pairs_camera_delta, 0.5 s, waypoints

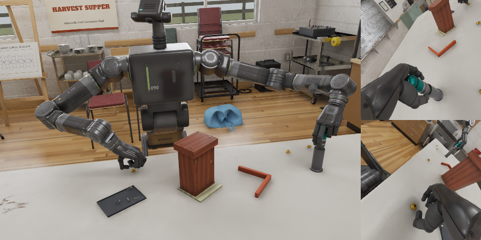R -193 202 1159, 5 91 40, 99 -10 11, 16, tips 18 25 106, 17 69 108, 6 43 74, -10 40 66, -21 39 59. L 532 76 1076, 1 92 38, 67 -29 68, 41, tips 16 -20 124, 24 -75 125, 6 -76 125, -10 -42 57, -22 -41 52. Base. Camera 654, -5 -92 -40

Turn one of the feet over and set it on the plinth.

R: position x=+0 y=-1 z=+0 grip=-1 thumb thumb_x=+0 thumb_y=+0 thumb_z=+1 index index_x=+0 index_y=+0 index_z=+0 middle middle_x=+0 middle_y=+0 middle_z=+0 ring ring_x=+0 ring_y=+0 ring_z=+0 little little_x=+0 little_y=+0 little_z=+0 | L: position x=-1 y=-1 z=+1 rotation rx=+0.0 ry=+0.0 rz=+0.0 grip=+16 thumb thumb_x=-1 thumb_y=+9 thumb_z=+0 index index_x=+0 index_y=-8 index_z=+0 middle middle_x=+0 middle_y=-7 middle_z=+0 ring ring_x=+0 ring_y=+2 ring_z=+9 little little_x=+1 little_y=+2 little_z=+7 | base forward=+0 left=+0 turn_left=+0.0
